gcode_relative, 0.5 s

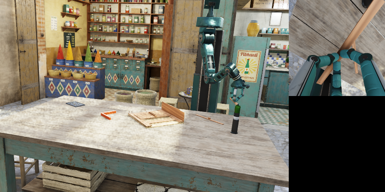R 331 314 188, 0 0 -100, 34 -94 0, 8, tips 0 -4 150, 15 9 152, -14 8 152. Base. Camera 2225 452 605, -88 -41 -23, -43 90 5

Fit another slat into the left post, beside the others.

G91 G1 X6.1 Y-6.6 Z0.5 A-0.4 B0.2 C-1.2 S0.0
M100 (base) -134.9 17.1 -15.0
